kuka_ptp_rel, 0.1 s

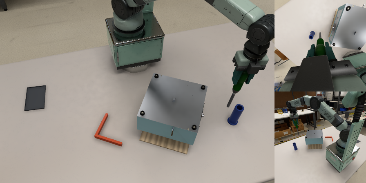R joints -28 46 -3 55 2 80 39, 546 248 364, 0 0 -100, -22 -97 0, 34. Camera 1046 -285 1085, -60 17 -78, 27 96 0

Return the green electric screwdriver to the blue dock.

PTP_REL {A1 -1.82, A2 1.43, A3 0.10, A4 -0.72, A5 -0.03, A6 -0.72, A7 1.91}
GRIP(0.0)
